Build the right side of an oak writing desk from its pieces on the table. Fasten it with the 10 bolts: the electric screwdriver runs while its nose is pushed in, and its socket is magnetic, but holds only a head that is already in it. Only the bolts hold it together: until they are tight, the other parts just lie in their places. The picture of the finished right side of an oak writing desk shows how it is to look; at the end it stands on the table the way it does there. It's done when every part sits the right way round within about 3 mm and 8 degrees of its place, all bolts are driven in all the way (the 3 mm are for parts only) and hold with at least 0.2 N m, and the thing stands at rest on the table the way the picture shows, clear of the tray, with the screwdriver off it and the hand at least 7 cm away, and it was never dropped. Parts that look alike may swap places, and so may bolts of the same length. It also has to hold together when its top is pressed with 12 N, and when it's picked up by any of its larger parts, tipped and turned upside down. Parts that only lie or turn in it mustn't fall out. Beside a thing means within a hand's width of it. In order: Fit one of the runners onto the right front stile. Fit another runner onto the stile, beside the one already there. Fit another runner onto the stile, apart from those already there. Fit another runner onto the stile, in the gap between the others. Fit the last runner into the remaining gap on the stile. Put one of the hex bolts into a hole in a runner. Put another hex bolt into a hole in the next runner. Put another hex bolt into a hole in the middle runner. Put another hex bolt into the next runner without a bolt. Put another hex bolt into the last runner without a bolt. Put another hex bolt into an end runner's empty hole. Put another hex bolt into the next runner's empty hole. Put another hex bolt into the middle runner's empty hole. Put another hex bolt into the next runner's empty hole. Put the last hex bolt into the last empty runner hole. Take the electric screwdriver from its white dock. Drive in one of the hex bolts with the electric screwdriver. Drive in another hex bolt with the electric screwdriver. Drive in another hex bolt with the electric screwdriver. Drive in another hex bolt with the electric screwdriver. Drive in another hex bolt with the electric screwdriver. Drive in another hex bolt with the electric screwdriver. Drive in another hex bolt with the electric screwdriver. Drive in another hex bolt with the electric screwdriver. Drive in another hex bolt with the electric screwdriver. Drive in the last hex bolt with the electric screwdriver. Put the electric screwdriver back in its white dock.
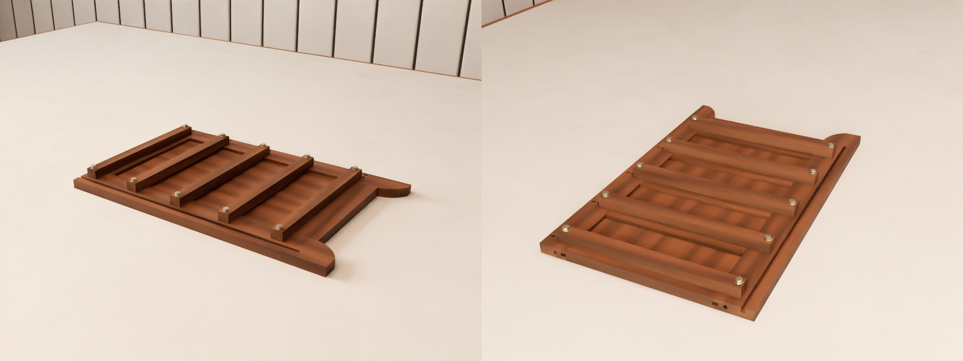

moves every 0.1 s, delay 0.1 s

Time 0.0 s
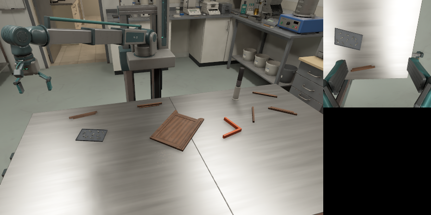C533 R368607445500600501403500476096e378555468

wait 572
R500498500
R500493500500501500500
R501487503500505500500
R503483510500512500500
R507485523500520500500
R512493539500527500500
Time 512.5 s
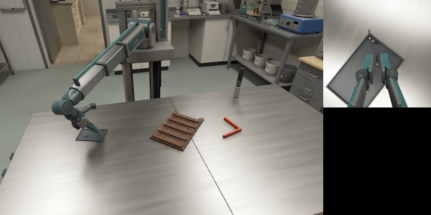C533 R412680472544584532560499420010e395627475

R500514501
R501515501
R501514500500499500500
R501511500
R499508500
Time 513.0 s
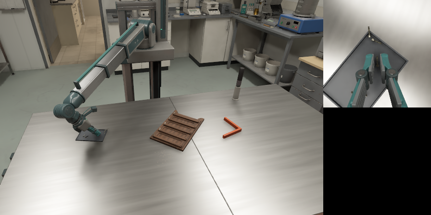C533 R412685472544584533561500421010e396632475

R499505500
hold
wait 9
R500501500500500501495
R500501500500500501495
R500501500500500500495
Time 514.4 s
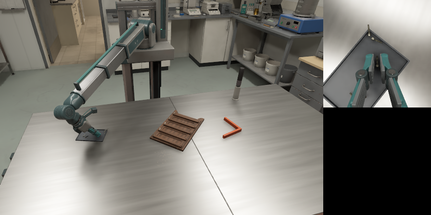C533 R412686472543584533561500421010e396633475

R500501500500500500500
hold
hold
R500501500500500500492
hold
hold
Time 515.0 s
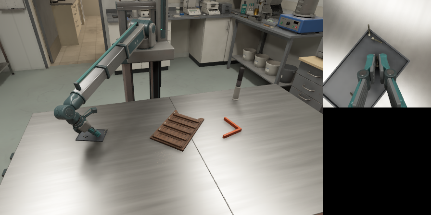C533 R412686472543584533561500421006e396633475

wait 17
R500500500
R500495499
R502489499498499502500
R510479498494497508500
R521472497489495514500
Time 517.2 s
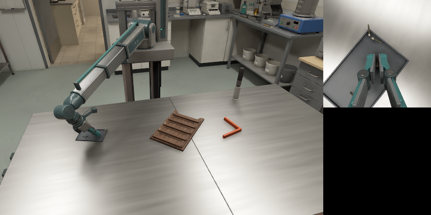C533 R412684472543584533561500421006e397630476

R538469494485494518500
R553471492483493519500
R563476490483493519500
R568482489484493517500
R570486488485494516500
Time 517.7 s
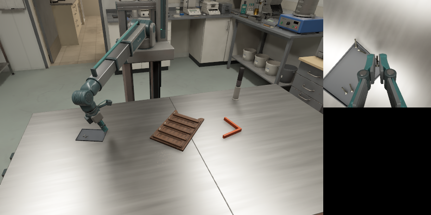C533 R430674469519597517568500427006e428614483

R570488488485494515500
R570489488486494514500
R569489489486495513500
R569491487486495512500
R568494487486495512500
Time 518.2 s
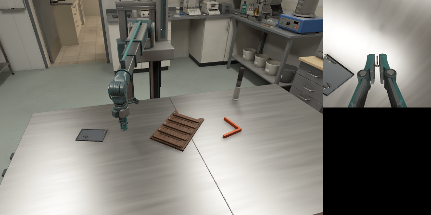C533 R457669464498600499573501432006e462609490

R568497487485494512500
R569499489485494512500
R570501490485494512500
R571502490485495511500
R569503489484495512500
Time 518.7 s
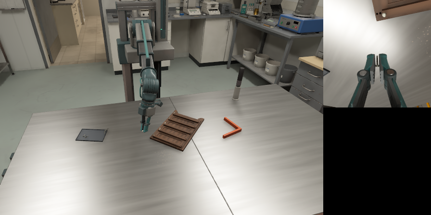C533 R484669460482596478578501438006e493610496

R568505489484494512500
R568506488482494512500
R569508488481493513500
R569511487479493514500
R564514488478492514500
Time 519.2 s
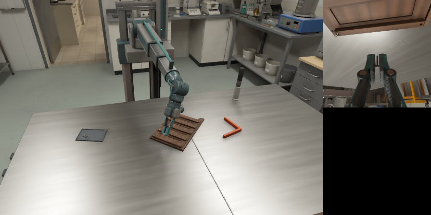C533 R511671455468584455583501444006e522619504

R550516490479492513500
R534518493483494510500
R518517497489496506500
R508515499494498503500
R503510500
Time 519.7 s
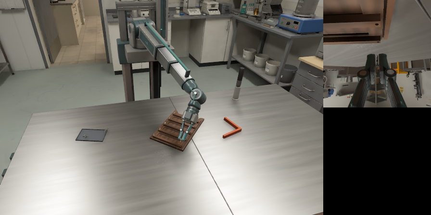C533 R527678451462565435587501450006e537633510

hold
hold
hold
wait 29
R500502500
R500504500
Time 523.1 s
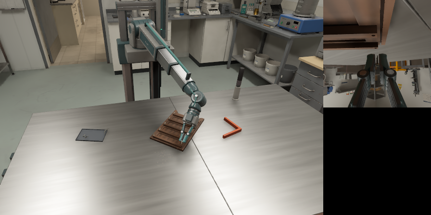C533 R527679451462564434587501451006e537635510

R499507500
R499507500
R499507500
R499506500
R499506500
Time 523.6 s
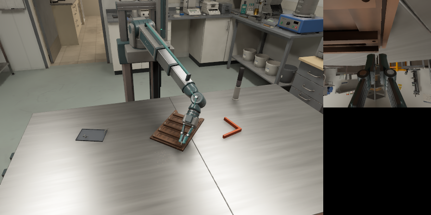C533 R527682451462564434587501451006e537637510

R499505500
R499504500
R500503500
R500502500
R500503500
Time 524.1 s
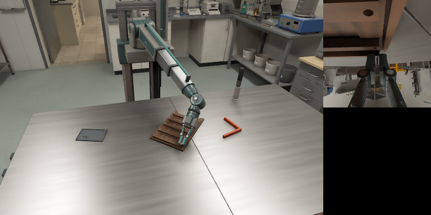C533 R526683451462564434587501451006e537638510

R499503500
hold
hold
R500501500
hold
